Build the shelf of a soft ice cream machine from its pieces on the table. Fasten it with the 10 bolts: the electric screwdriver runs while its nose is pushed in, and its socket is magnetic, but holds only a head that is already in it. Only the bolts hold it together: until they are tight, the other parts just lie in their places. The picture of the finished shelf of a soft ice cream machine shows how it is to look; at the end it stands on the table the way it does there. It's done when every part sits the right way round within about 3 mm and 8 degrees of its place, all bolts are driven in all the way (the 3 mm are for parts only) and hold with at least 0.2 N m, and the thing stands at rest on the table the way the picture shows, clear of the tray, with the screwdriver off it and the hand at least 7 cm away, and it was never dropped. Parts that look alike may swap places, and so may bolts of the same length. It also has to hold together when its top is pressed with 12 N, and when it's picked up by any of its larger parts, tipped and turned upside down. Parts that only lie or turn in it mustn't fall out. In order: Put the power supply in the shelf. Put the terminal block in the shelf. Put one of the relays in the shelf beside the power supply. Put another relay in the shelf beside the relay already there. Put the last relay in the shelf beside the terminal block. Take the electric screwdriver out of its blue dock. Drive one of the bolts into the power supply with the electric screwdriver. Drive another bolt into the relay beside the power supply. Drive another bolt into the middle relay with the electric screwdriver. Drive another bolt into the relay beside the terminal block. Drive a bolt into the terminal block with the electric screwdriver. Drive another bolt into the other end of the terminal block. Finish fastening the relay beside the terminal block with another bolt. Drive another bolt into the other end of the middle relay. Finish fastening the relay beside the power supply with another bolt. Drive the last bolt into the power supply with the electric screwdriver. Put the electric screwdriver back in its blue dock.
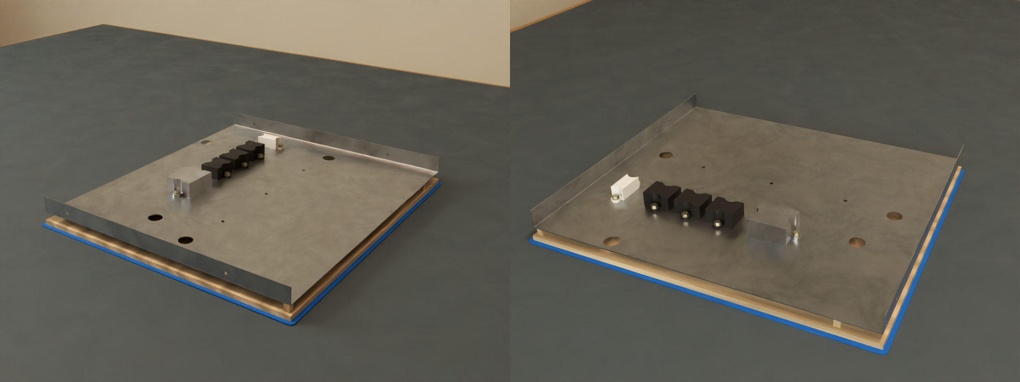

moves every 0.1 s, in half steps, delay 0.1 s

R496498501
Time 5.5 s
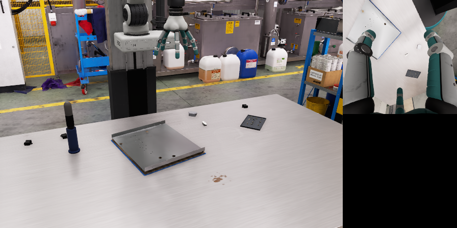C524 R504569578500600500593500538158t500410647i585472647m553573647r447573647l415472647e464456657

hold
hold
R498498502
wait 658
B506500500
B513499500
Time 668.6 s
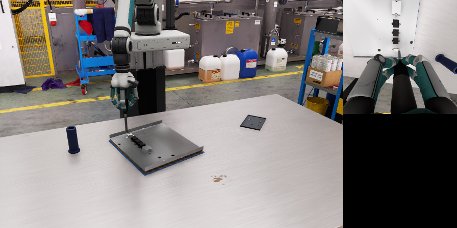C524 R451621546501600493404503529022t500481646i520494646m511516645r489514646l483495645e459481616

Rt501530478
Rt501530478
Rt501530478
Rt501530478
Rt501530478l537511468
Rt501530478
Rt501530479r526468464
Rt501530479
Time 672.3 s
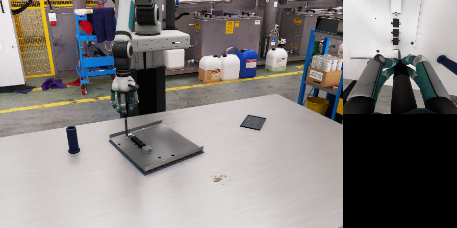C524 R451626546501600493404502529022t500481646i519494646m511516645r490515646l483495645e458484614

Rt501530479
R502506502t501530479m478462461
R501508504t501530479
R499504504t501530479i457518457r525467464l536510470
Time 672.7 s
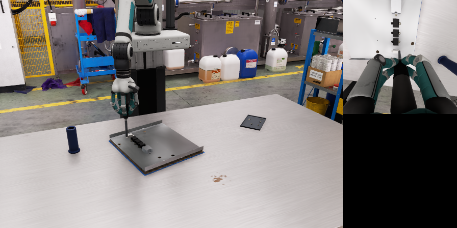C524 R451627546500600493404502529022t500481646i520494646m511516645r490515646l483495645e459485613

R497506505t501530479
R496506503t501530479
R498506502t501530479m477462459l536511470
R500506502t501530479
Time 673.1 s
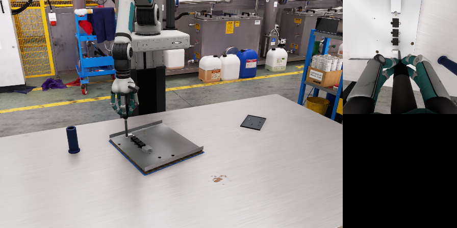C524 R451627546501600493404503529022t500481646i520494646m511516645r489514646l483495645e458485613

Rt501530479
R500506502t501530479m478462461
Rt501530479i457518456m478462460
Rt501530479
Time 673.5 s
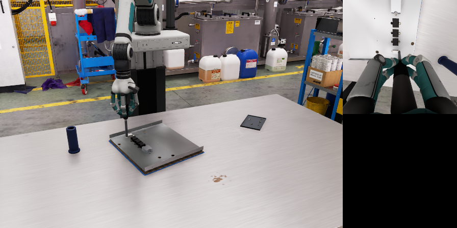C524 R451628546501600493404503529022t500481646i520494646m511516645r489514646l483495645e458485613

Rt501530479
Rt501528481i460517461m480464466r524470468l533510474
R501510504t501522486i465516470m484469474r521475476l526508482
R501516504t501518490i469515476m487472480r518479482l521506487
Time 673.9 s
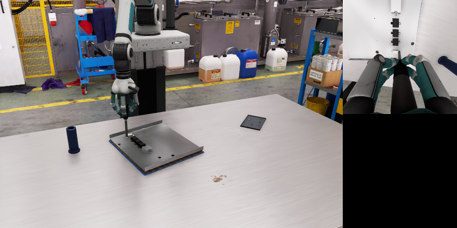C524 R451628546500600493404502529022t500481646i520494646m511516645r490515646l483495646e458486613

R499520504t501515492i473514479m489475483r515482485l517505490
R499522504i477508486m488481487r513482486l520506487
R499524504t500514493i479507488m489483489r512484489l518506489
R501526504t500513493i480507489m490484490r511485490l517505490
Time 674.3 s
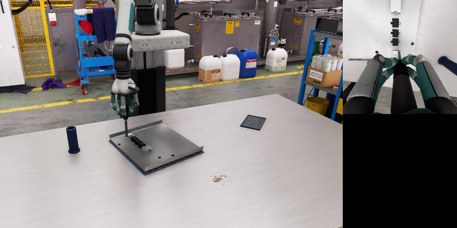C524 R451628546500600493404503529023t500480646i520493646m510517646r489515646l483495646e458486612

Ri481506490m491485491r510486491l516505491
R501526506t500512494i482506490r510487491l515505491
Ri483506490m492486491
R499528506t500511495i483506491m492486492r509488492l514504492
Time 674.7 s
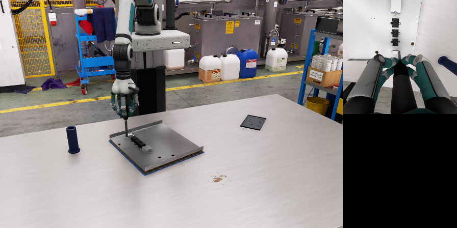C524 R451628546500600492404502529023t500480646i520493647m511517646r489515646l482495646e458486612

hold
Ri484506491
Rm492487492
Rm492487493l513504493
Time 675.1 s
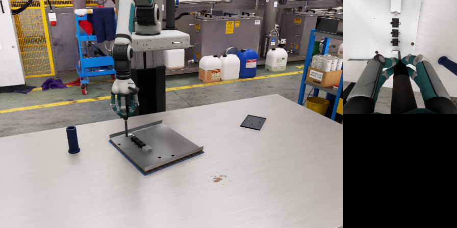C524 R451628546500600492404503529023t500480646i520493646m511517645r489515646l482495645e458486612

hold
Ri484506492
hold
R501528504
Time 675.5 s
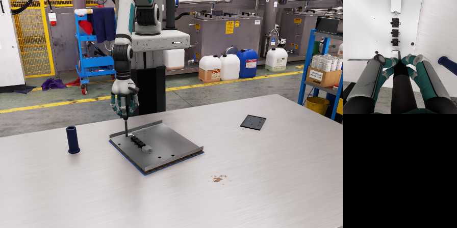C524 R451628546500600492404503529023t500480646i520493646m511517646r489515646l482495646e458486612

hold
hold
hold
Rt500511495
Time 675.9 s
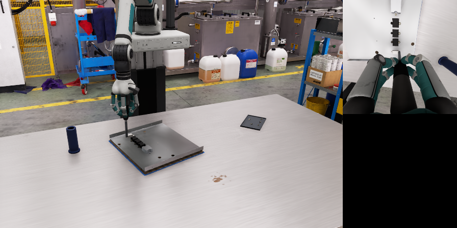C524 R451629546501600493404503528023t500480646i519490647m513515646r491517645l482497645e458486612

R499526504r506487493
hold
R501528506
hold
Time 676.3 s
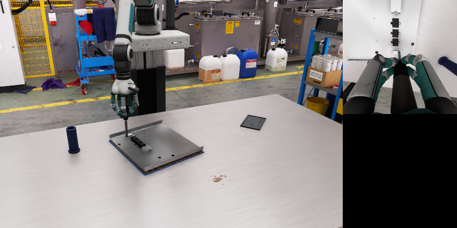C524 R451629546501600492404503529023t500480646i520492647m512517646r490516646l482496645e458486612

hold
hold
hold
hold
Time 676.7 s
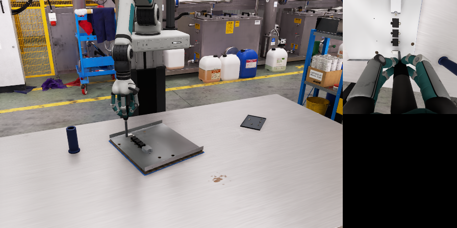C524 R451629546500600492404503529023t500480646i520492647m511517646r490516646l482496645e458486612

hold
R499530504t500507497i489504495m494492496r505492496l509502496
Rt500502499i497501499m499498499r501498499l502500499
Rt500499500i501500500m501500500r500501500l499500500
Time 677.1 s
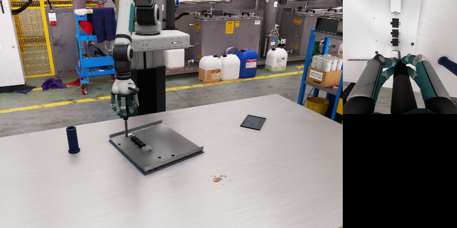C524 R451629546501600492404503529024t500480647i520492647m512517646r489516646l482495646e458486612

Rm501500500
Rt500499500i501500500m501501500r500501500
Rt500499500i501500500r500501500l499500500
Rt500496500i504499500m502503500r498503500l497499500
